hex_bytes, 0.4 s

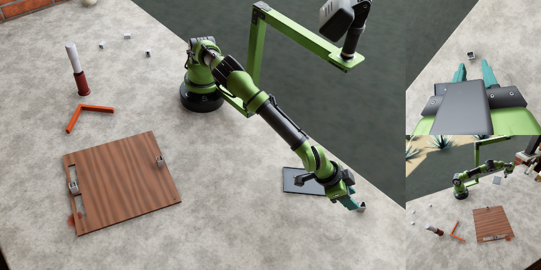R 411 907 587, 63 77 -4, -7 1 -100, 38. Camera 970, 0 74 68, 100 0 0

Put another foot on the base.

8587CB95E82981B7A5982
